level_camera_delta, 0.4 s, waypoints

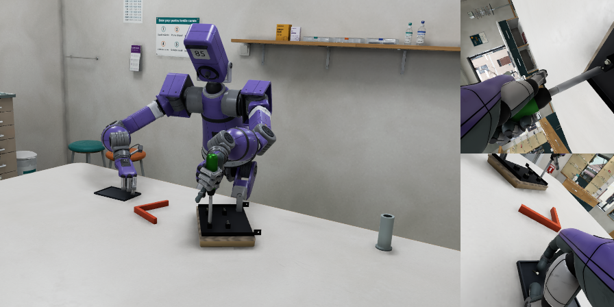R -351 561 1640, 4 100 -9, 41 -10 -91, 13, tips 18 25 105, 18 62 108, 6 43 74, -10 40 66. L -10 399 1235, 50 34 -80, 86 -11 49, 0, tips 66 -95 79, 21 -31 72, 5 -28 60, -10 -25 54. Base. Camera 1324, 1 23 97, 100 -4 0

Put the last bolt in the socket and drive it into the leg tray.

R500506502500500500503t500497501i500500500m500500499r500500500 L500506500500500500500t499500501i501500494m500496498r499496497 B500500500
